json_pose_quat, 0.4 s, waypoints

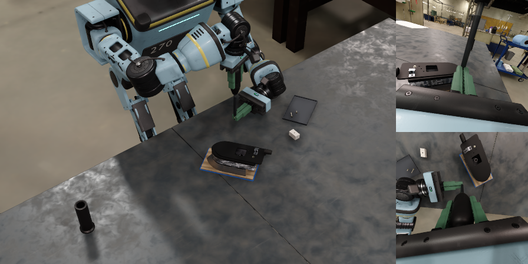R 471 10 1051, 1 0 -100, 34 -94 1, 35. L 468 18 891, 18 -98 -9, -98 -18 0, 2. Base. Camera 1572 -868 2164, -61 40 -69, 58 81 -4
{"right": {"position": [0.471, 0.010, 1.051], "rotation": [0.002, 0.985, 0.173, 0.005], "gripper": 0.035}, "left": {"position": [0.468, 0.018, 0.891], "rotation": [0.432, 0.566, -0.472, 0.520], "gripper": 0.002}, "base": [0.000, 0.000, 0.000]}

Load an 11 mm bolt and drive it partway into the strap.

{"right": {"position": [0.471, 0.010, 1.050], "rotation": [0.003, 0.985, 0.173, 0.005], "gripper": 0.000}, "left": {"position": [0.469, 0.018, 0.891], "rotation": [0.433, 0.566, -0.471, 0.520], "gripper": 0.016}}
